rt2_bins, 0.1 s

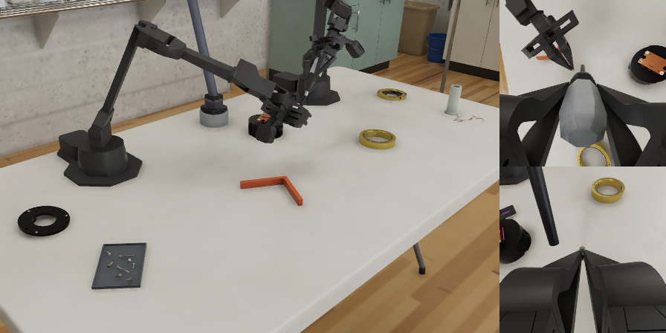R 397 -17 116, -3 73 -68, 100 4 0, 2. L 361 86 243, 3 -57 -82, -84 43 -33, 33. Camera 1310 -1138 703, -63 63 -45, 70 71 2

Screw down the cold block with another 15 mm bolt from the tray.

0 125 128 127 128 128 128 255 128 128 128 128 128 128 144
